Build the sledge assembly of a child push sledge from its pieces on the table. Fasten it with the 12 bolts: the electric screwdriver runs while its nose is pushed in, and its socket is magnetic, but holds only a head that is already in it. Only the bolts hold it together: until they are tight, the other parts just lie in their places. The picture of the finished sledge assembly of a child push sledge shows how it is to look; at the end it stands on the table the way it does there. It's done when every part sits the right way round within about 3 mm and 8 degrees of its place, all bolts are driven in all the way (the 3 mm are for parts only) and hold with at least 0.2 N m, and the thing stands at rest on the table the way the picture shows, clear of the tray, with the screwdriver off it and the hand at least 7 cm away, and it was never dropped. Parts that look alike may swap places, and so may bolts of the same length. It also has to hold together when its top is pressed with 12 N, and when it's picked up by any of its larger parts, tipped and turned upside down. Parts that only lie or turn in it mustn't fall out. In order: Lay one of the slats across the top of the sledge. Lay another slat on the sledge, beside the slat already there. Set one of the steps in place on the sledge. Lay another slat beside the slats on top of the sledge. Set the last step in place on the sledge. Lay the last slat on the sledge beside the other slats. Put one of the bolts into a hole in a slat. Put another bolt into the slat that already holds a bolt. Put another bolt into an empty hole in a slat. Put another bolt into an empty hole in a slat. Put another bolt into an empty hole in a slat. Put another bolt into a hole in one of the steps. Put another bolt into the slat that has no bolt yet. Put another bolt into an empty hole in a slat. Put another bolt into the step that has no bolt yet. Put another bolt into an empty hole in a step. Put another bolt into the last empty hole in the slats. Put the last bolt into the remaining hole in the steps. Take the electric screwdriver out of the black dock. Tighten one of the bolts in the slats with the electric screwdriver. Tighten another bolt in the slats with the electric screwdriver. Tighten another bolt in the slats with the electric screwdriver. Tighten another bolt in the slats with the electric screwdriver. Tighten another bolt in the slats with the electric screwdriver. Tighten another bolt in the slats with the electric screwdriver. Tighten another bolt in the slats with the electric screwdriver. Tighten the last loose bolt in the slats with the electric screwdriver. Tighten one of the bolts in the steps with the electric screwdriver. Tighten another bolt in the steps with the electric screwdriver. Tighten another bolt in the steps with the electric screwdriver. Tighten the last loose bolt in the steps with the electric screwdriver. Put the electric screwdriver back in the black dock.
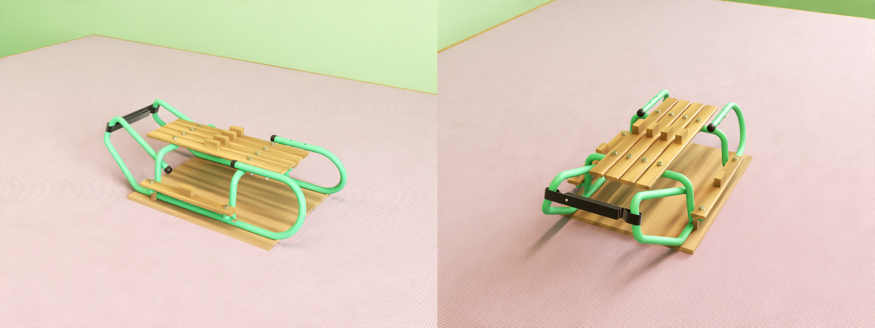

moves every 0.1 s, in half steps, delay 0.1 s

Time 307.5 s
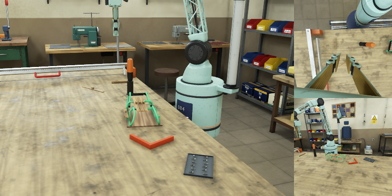C518 R449545757505600499515498401027e545408717

B484464499
B487468500
B489473500
B491480500
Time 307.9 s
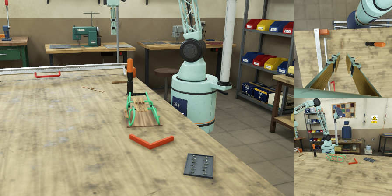C518 R444545772505600499515498401027e540408732

B494486500
B496491500
hold
hold
